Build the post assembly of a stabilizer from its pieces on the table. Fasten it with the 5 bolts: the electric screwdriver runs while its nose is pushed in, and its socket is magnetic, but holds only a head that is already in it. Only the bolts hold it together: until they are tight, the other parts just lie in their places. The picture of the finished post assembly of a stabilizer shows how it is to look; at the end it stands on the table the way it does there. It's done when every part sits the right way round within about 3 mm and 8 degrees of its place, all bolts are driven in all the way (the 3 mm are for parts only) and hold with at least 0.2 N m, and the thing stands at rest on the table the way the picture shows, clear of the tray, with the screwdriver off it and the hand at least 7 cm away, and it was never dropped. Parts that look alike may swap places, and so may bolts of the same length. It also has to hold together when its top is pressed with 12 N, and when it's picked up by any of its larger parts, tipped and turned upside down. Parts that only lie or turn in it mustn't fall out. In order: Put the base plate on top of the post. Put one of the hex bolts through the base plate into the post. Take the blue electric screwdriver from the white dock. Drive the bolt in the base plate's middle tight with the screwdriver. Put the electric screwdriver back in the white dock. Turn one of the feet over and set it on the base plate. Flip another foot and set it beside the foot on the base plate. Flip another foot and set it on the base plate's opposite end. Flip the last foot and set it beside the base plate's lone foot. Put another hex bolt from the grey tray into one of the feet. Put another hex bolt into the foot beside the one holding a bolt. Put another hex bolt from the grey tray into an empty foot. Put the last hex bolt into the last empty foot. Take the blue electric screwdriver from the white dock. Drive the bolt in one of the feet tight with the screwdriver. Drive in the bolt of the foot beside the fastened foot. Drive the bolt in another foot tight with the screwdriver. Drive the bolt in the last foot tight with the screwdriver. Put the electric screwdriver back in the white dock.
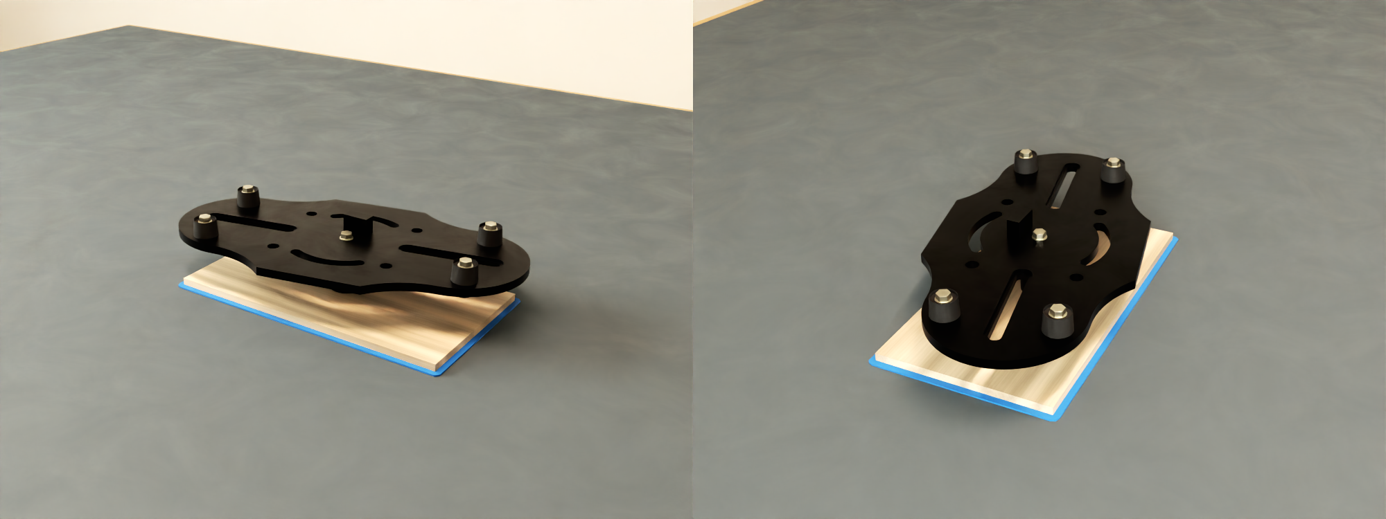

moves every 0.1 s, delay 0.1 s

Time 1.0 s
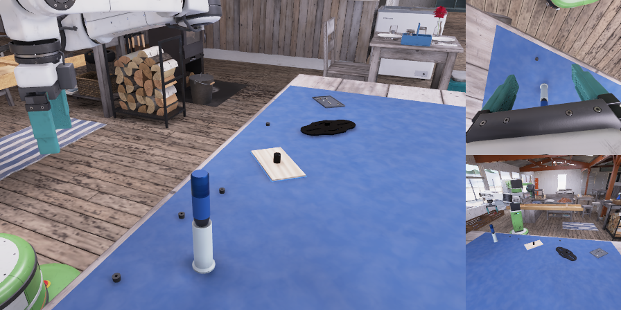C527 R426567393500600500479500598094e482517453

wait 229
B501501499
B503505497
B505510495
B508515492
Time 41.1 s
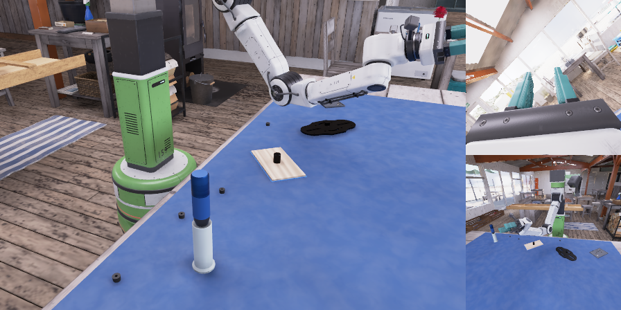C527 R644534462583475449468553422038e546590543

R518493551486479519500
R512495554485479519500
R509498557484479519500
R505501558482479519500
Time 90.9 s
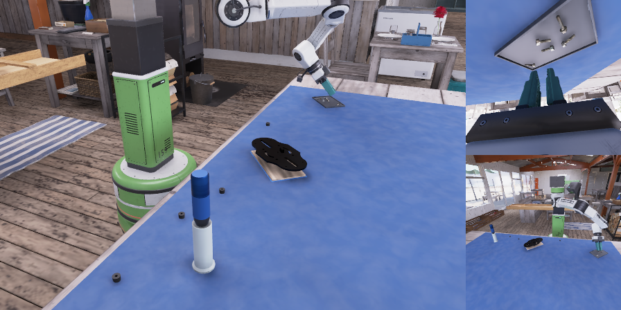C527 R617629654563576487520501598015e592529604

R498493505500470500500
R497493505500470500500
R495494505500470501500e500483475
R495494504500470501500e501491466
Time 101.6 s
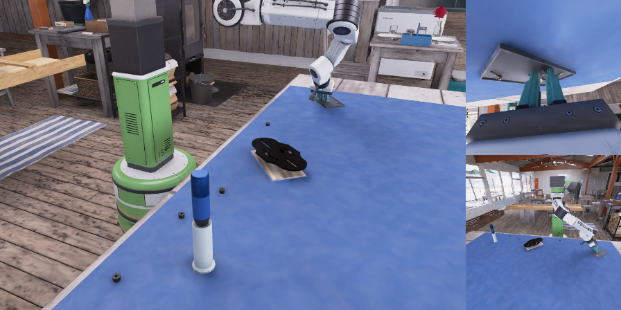C527 R608638658529576558410500544015e591537563

hold
hold
hold
hold
hold
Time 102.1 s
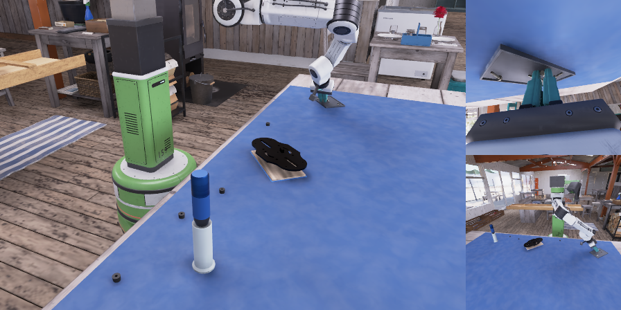C527 R608638658528576558410500544008e591536563

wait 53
R500500499
R501497498499502500500
R501493497499504501500
R501487493498507501500
R501484487497511502500
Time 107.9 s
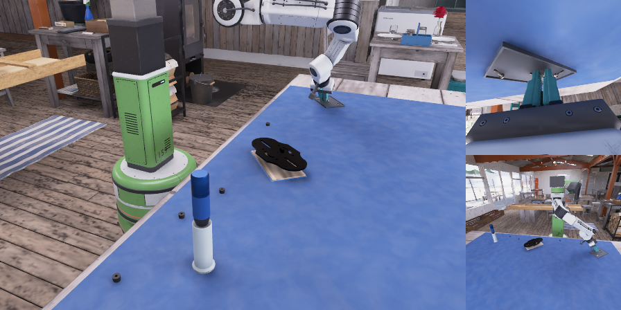C527 R608636657530577556412500547008e591536563

R501482480496515503500
R501480473496520504500
R500479465495524505500e493488480
R498481458494527506500
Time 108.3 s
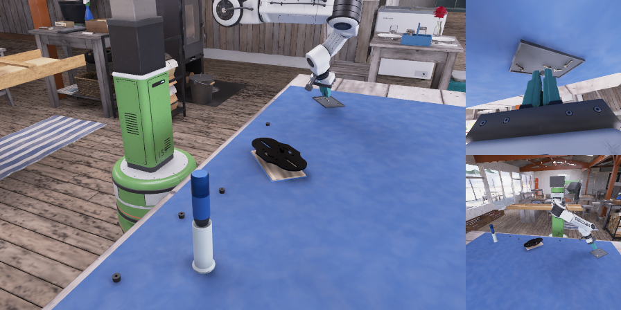C527 R609628647538582543426499567008e589532556

R497484454494529507500
R495486451495530507500
R492489449496531508500
R490490449497531509500
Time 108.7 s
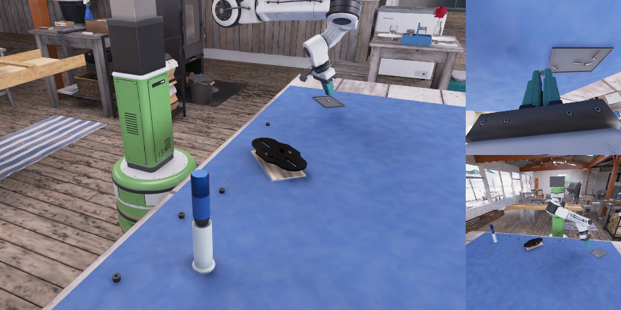C527 R607622628543588519460500591008e585527547

R488491449498531509500
R486492450499531509500
R484494450500531510500
R484495450501531510500
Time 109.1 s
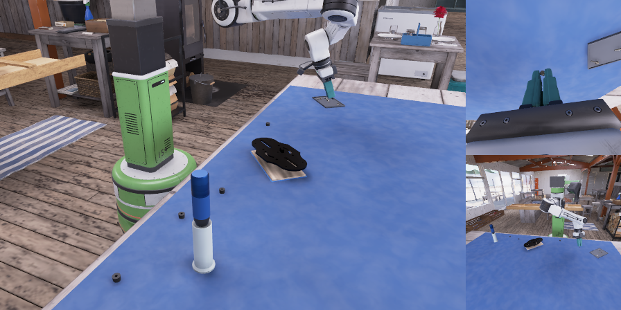C527 R601618604533594498509499600008e577523533

R482496451502530509500
R480496453502530509500
R479496454503531509500
R479497454505531508500
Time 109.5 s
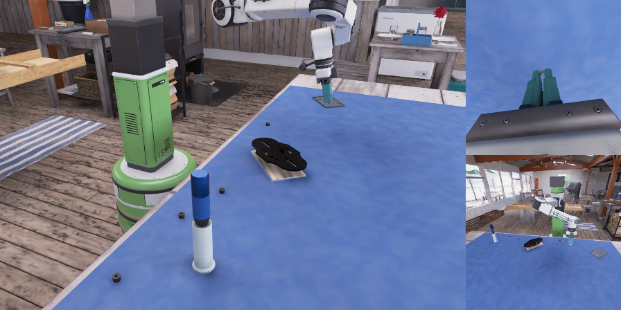C527 R594616587520598490546500589008e568521522

R478498454506530507500
R477499455506530506500
R476499456507530506500
R475500458508530505500
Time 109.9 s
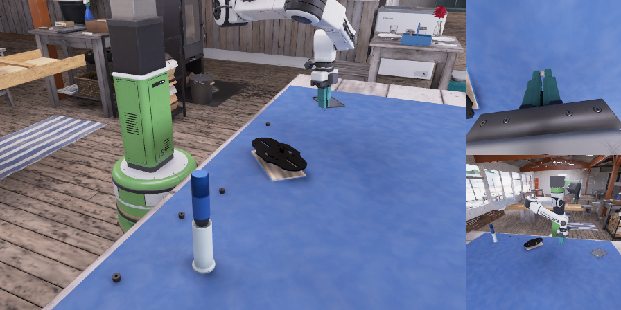C527 R584615568506600493580499560008e549521507

R475500459508530504500
R474501460508531503500
R473502461509531502500
R473503461510530501500
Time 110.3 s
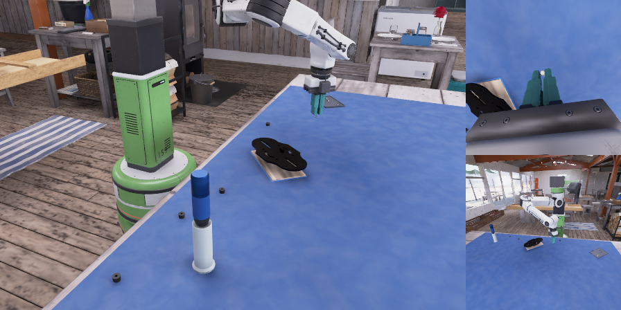C527 R573616550500600504598499519008e524522496

R473503462509530500500
R472503463509530499500
R472504463509530498500
R471506463509530497500
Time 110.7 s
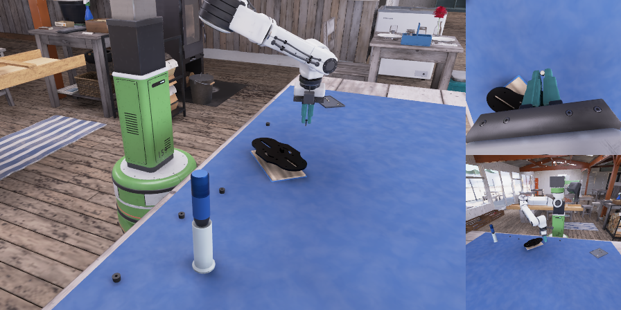C527 R560617533507598518595499470008e487525494

R471507465508530496500
R471507465507530495500
R472507467507528495500
R472509470506527495500
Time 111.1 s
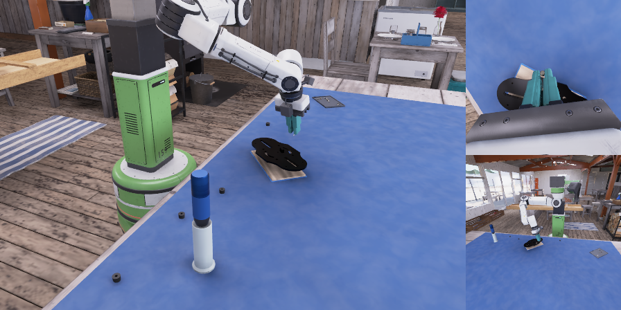C527 R550620520520595523577499437008e466529499

R475510474505523495500
R479510479504520496500
R484509485503515497500
R488507490502511498500
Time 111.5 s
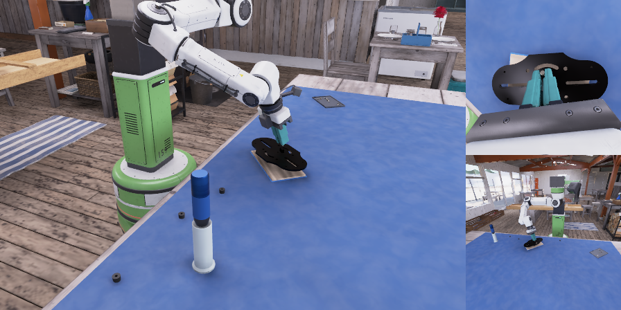C527 R540624510533592521553500415008e448535509

R491506493501507499500
R494507495
R498505498499501501500
hold
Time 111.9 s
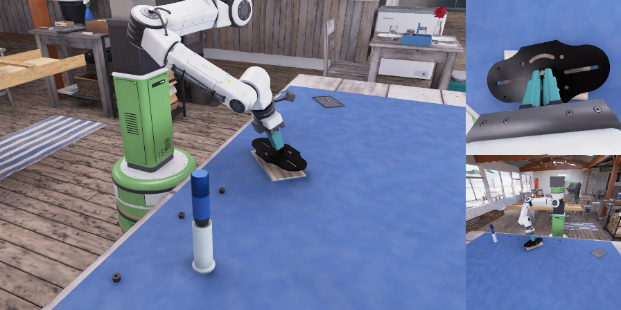C527 R537626507537591520545501411008e442538513

hold
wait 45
R499501500
R499502500
R499503500
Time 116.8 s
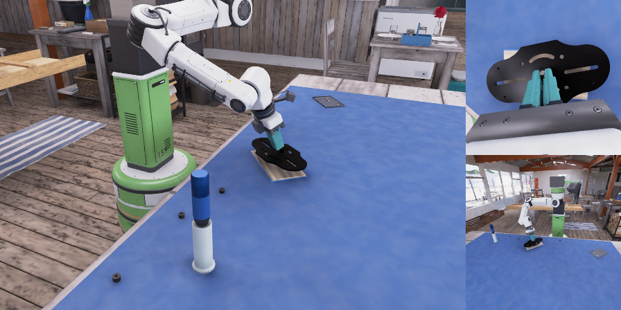C527 R537626507537591519545501411008e442538513

hold
R500501500
R500502500
hold
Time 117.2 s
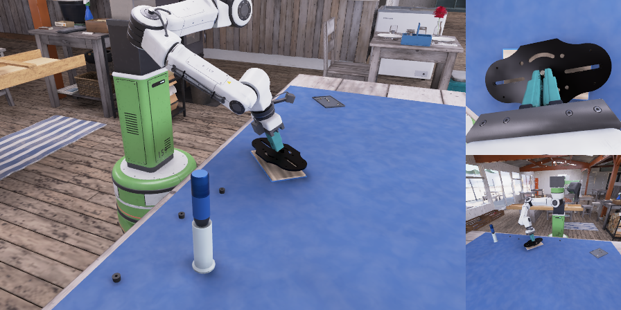C527 R537627507537591519545501411008e443539513

hold
hold
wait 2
R500501501
hold
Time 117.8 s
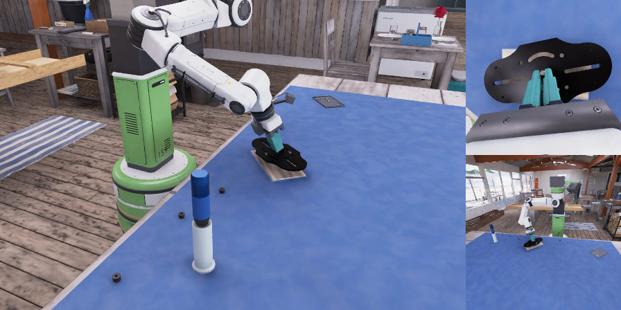C527 R537628507537591519545500411008e443539513

R501501501
hold
R502501502
R501501501501500498500
R501500501502499495500
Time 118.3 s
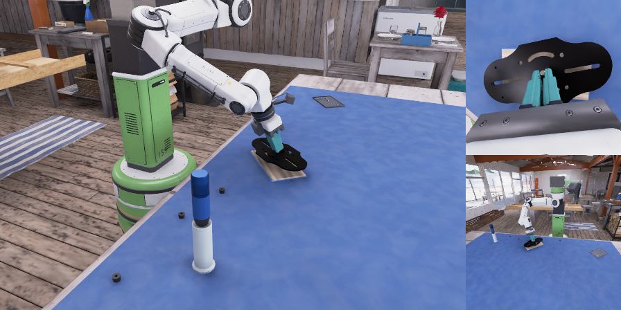C527 R537628507536591519545501411008e443539513

R499500500503500494500
R499500500504500494500
R499500500503500496500
R499501500501500498500
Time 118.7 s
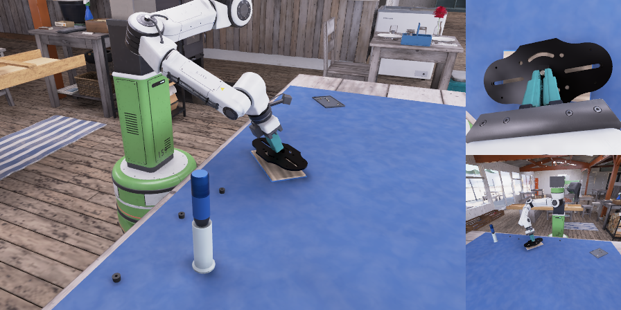C527 R537628507543587523546501411008e439544517

hold
R499501499
hold
hold
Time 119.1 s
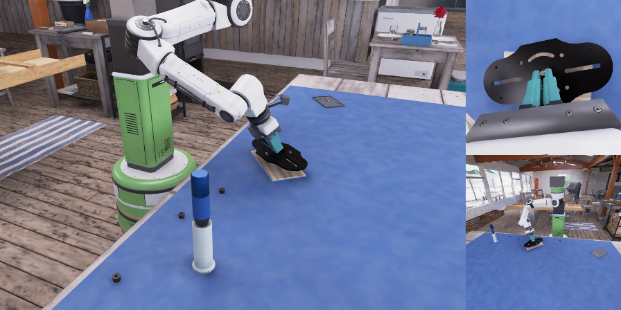C527 R537628507545586524546501411008e438546518

hold
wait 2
Re502493497
hold
hold
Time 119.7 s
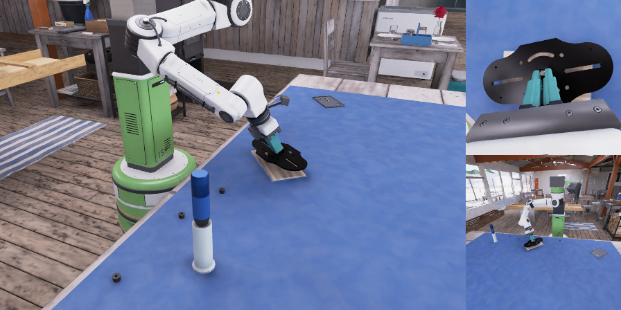C527 R537628507545586524546501411008e438545518

hold
hold
hold
hold
hold
hold
R500500500
hold
hold
hold
R500500501
hold
hold
R500500500
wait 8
R501500500500500500515
R501500500500500500507
hold
hold
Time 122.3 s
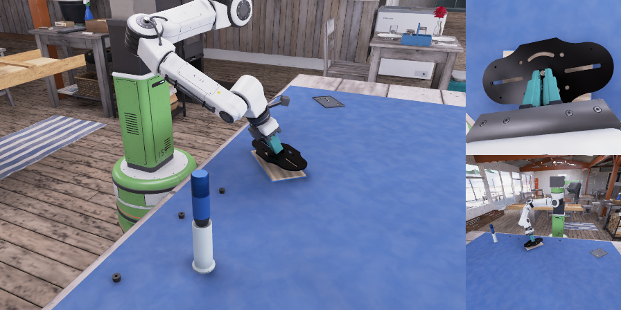C527 R537629507544586524546501411008e439544517

hold
hold
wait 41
R499498500
R499496501
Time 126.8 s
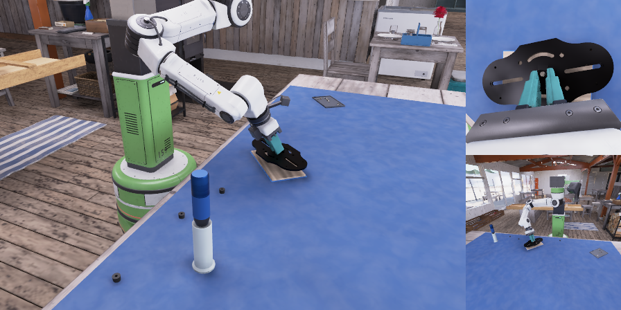C527 R537629507544586524546501411015e439545517

R499491501
R500486500
R500482499
R500481499
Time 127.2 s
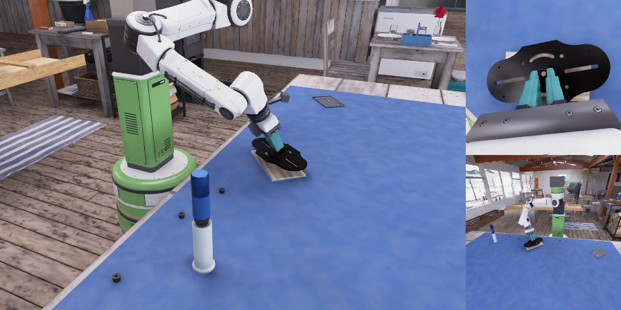C527 R537625507545586524546501411015e438542517

R500483500
R500487501
R499492500
hold
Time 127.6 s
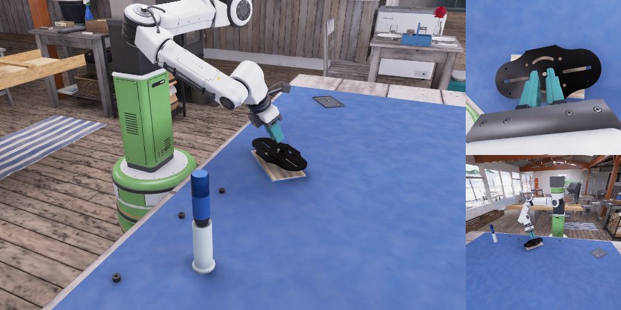C527 R537618507544586524546501411015e437538518

hold
hold
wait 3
B499496500
B498490500
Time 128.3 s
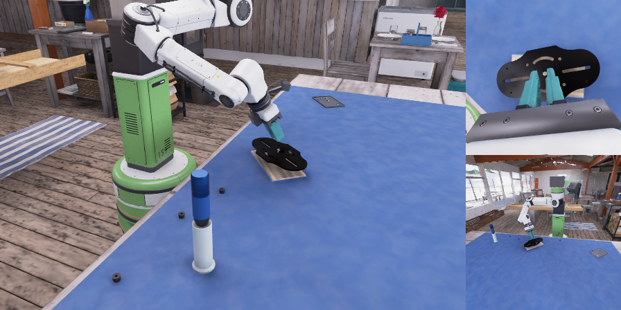C527 R536618507544586524546501411015e437537518

B497483500
B496478500
B495473501
B494467501
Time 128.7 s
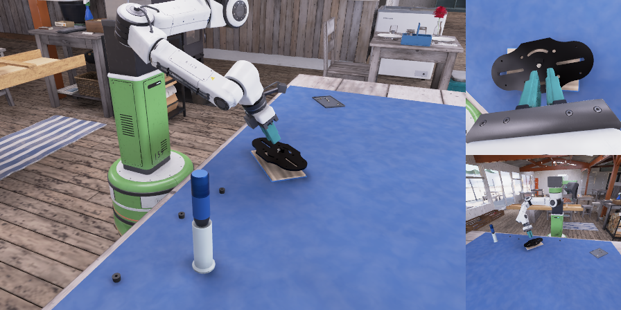C527 R532618501544586524546501411015e433537512

B493462500
B493458501
B492455501
B491453500
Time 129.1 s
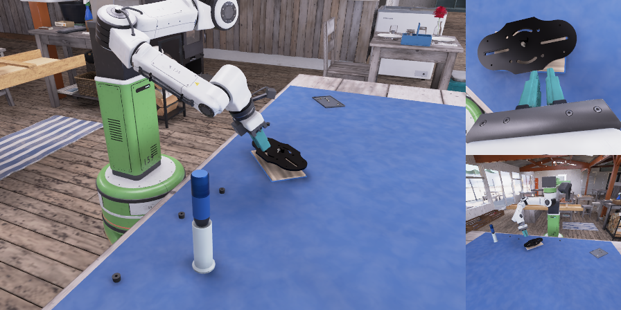C527 R523618488544586524546501411015e424537499

B491451501
B491449501
B491449501
B491451501
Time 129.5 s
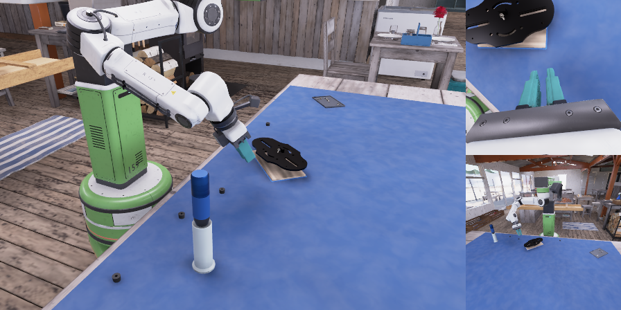C527 R511618471544586524546501411015e411537481

B492452500
B492454500
B492458501
B493462501
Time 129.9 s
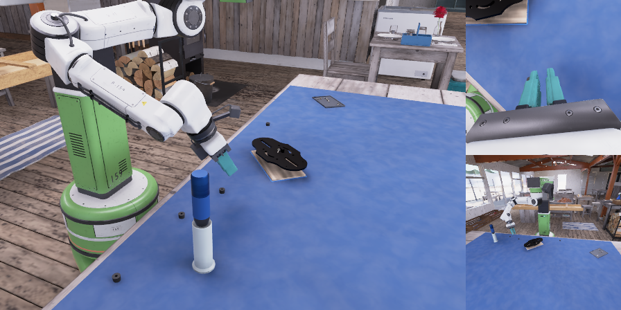C527 R499618453544586524546501411015e399537463

B494466500
B495471500
B496477501
B497482501
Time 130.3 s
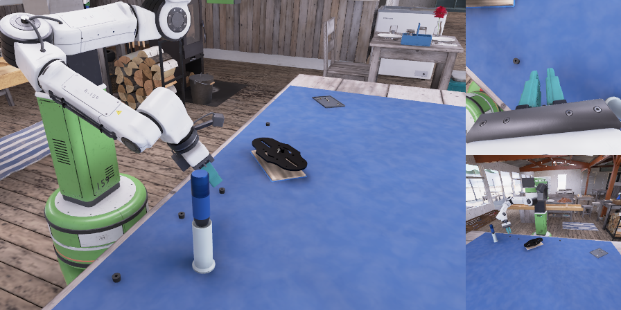C527 R490618441544586524546501411015e391537451

B498488500
hold
hold
hold
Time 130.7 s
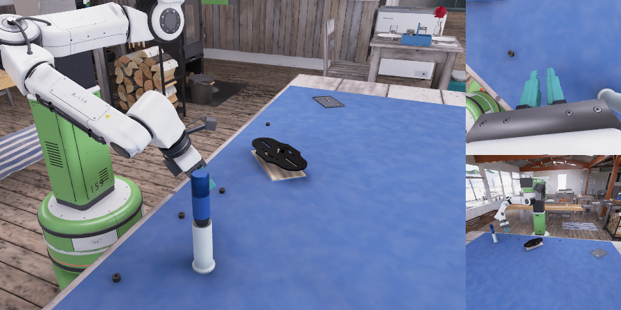C527 R487618436544586524547501411015e388537446

hold
hold
hold
hold
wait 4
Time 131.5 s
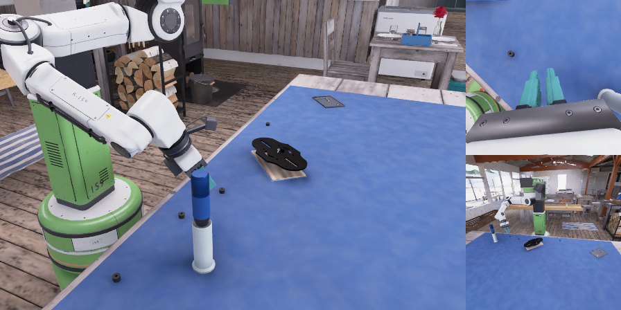C527 R487618437544586524547501411015e388537446

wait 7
R500498500
R500493499
R500487498499499501540
R499481497499498502540
R499473495498497504540
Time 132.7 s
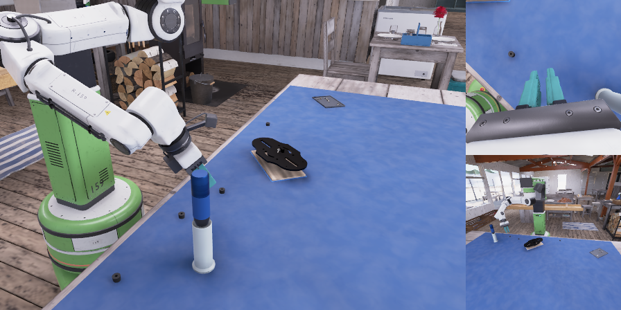C527 R487615436544587524547501412015e388535446

R500466491497496505540
R500461486495495507540
R499459480494493509539
R498457474493491511500
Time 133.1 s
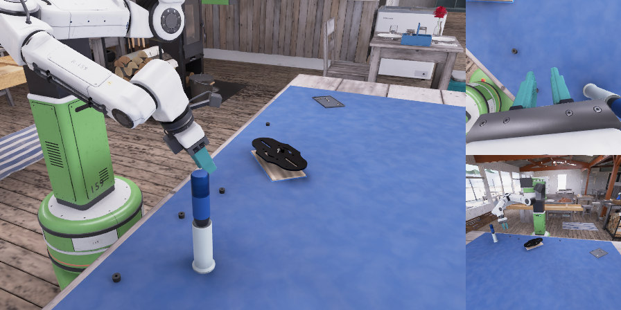C527 R487600431534592521553500415036e393518443

R499459468492491511500
R500464463492491512500
R500471458491490512500
R500478457491490510500e526489488
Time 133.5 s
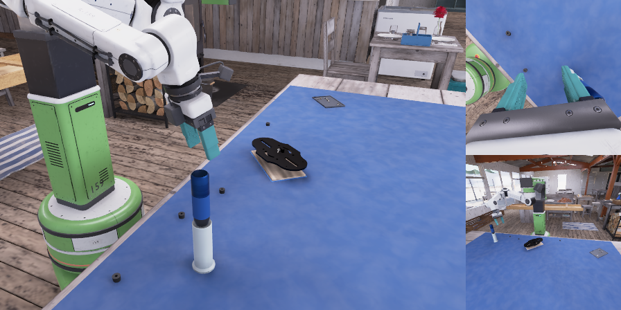C527 R486585419519597515562500422062e401507441

R499485459492492509500
R500492462493494508500
R500497468494495506500
R500501475495496504500
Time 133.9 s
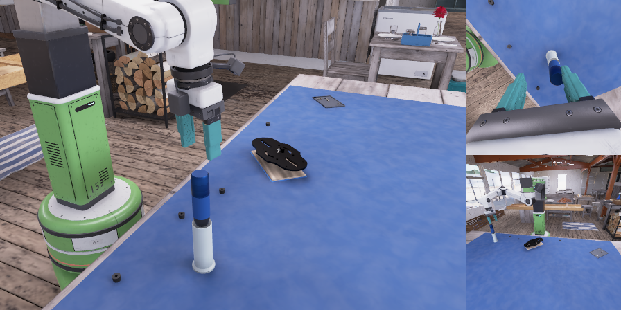C527 R486578402504600505571501430062e412503436

R500503484
R501503491498499501500
hold
hold
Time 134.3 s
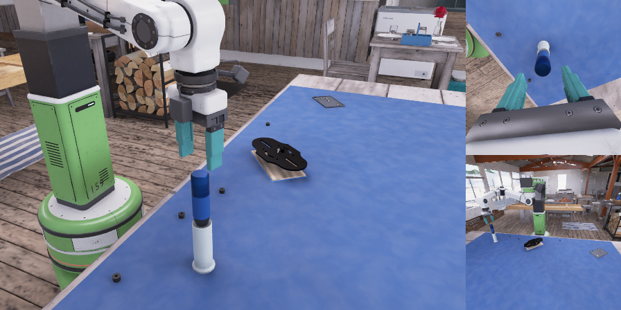C527 R486579395500600501574501433062e416503434

hold
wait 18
R499502500
R499506501
R499512502
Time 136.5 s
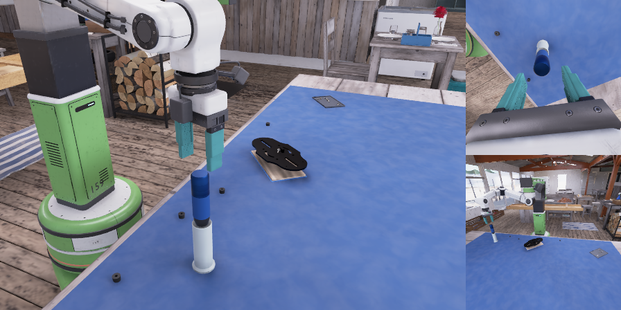C527 R486579394500600500574500433062e416503434

R500520502500500501500
R501528502
R501534502
R500535502
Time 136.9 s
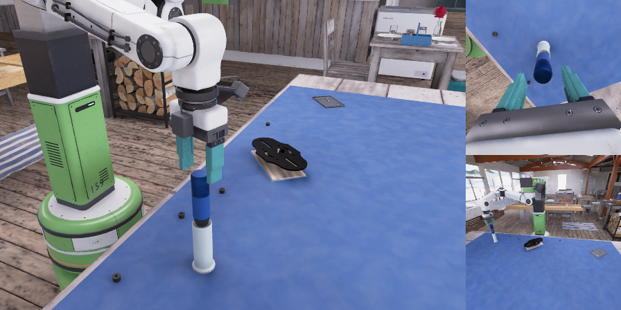C527 R486587395499600500574501433062e416507432

R500532501
R500527501
R500520501
R501513500
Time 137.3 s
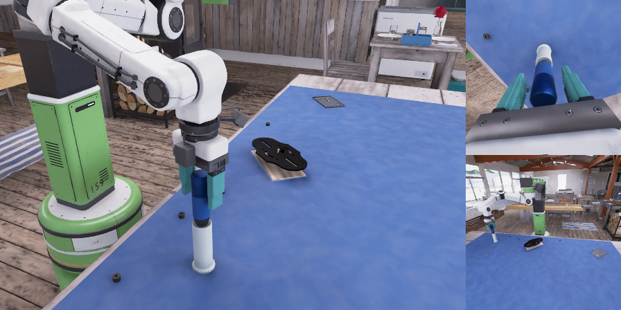C527 R486601396499600501574501433062e417515430

R501507500
R500503500
hold
R500500500500500500460
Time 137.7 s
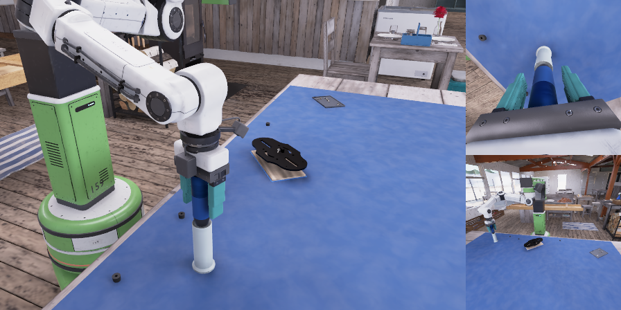C527 R487605396499600500574501433062e418517429

R500500500500500500460
R500499500500500500460
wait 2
R500500501500500500460
R500500501500500500460
